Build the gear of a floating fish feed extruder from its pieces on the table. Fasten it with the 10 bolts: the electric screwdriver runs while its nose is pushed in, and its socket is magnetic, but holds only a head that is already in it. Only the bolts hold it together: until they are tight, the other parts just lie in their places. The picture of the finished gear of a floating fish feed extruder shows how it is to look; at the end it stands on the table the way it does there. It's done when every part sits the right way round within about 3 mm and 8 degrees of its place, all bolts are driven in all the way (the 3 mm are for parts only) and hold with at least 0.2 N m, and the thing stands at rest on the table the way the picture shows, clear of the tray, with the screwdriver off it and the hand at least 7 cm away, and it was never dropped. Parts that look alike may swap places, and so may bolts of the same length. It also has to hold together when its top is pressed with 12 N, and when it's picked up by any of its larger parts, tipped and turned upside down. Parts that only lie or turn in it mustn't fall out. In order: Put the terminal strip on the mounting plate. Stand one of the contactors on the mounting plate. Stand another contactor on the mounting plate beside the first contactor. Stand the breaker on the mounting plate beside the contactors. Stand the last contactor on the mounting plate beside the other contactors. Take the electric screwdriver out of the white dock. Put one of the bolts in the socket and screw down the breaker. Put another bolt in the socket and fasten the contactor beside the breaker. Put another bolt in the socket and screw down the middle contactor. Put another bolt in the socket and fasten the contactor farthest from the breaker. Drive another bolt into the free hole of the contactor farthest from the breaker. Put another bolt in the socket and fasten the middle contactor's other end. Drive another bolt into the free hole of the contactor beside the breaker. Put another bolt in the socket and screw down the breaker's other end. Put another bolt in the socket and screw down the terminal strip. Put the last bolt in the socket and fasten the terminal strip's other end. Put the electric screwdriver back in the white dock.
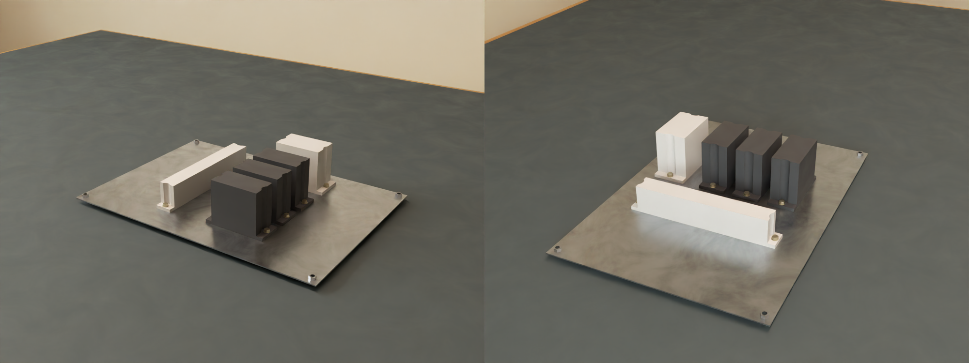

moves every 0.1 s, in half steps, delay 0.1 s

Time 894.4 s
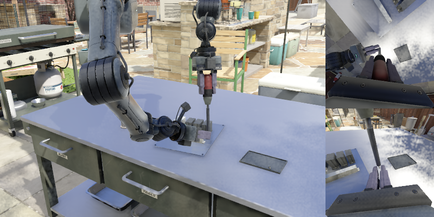C522 R537628501577538551561480423009e466550415 L538591511501597476597505522034e547503598

L499478504
R495496497 L495472511501504498500
R484492490 L483474525503508497500
R495496480490498506500 L466486536505514495500
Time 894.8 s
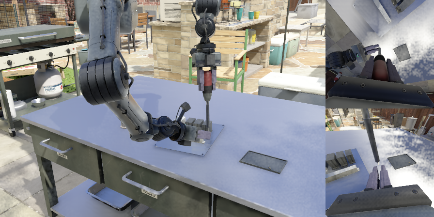C522 R537627500577538551561480423009e465548414 L537587513501597476598504520034e548500600

R526504474475494516500 L449502551508522492500
R559512472465490522500 L440514561509528490500e501490513
R575520474460486527500 L438518562511530490500
R576522477457484528500 L436520564511532490500
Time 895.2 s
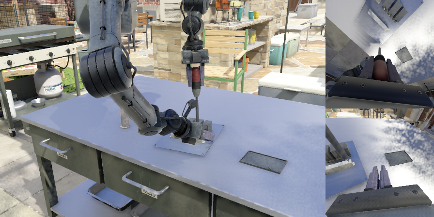C522 R544629495568557545568473432009e473542410 L525588525504598481600496503034e548498603

R576522477459482529500 L436520564511532490500
R576524479461480531500 L438518564513530491500
R578524477460480533500 L438514562513530491500e497478466
R579526473462480533500e607512557 L440514561512530493500e496466453
